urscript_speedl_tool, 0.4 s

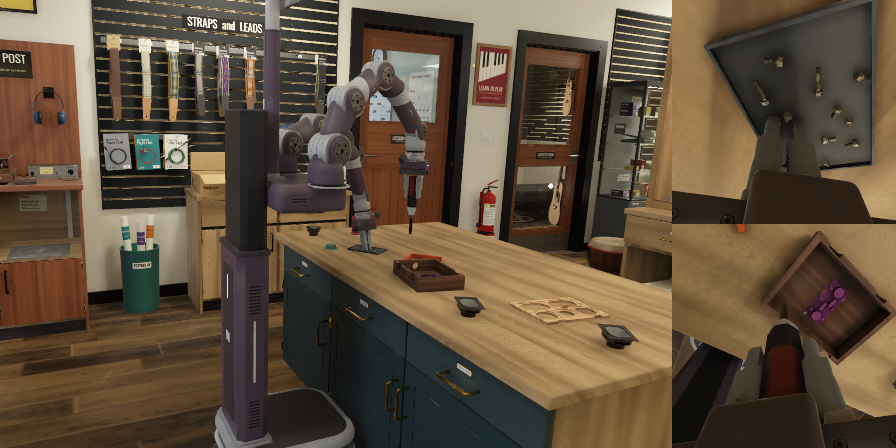R 284 257 1916, 0 100 0, 91 0 -42, 31. L 149 535 2242, 14 96 -22, 84 0 54, 8. Base. Camera 554, 1 19 98, 100 -3 0

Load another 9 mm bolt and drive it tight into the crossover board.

speedl(in_tool([0.000, 0.000, 0.000, 0.00, 0.00, 0.00]), a=5) # right
rq_move(254) # right
speedl(in_tool([0.000, 0.000, 0.000, 0.00, 0.00, 0.00]), a=5) # left
rq_move(241) # left
set_base([0.000, 0.000, 0.000])
